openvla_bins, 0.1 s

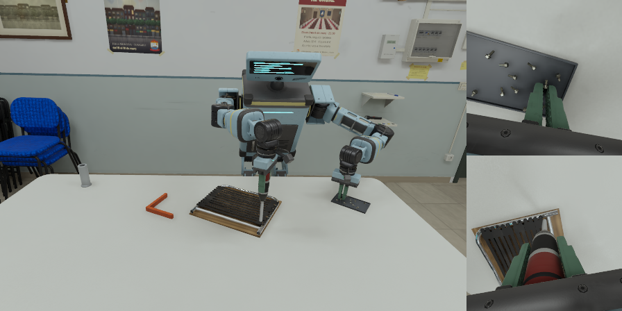R 110 110 953, -2 92 39, -45 34 -82, 37. L 500 189 1236, -3 92 38, -82 -24 52, 7. Base. Camera 654, 2 -92 -38

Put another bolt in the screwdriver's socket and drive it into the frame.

128 128 128 128 128 128 1 129 127 129 128 109 120 17 128 128 128
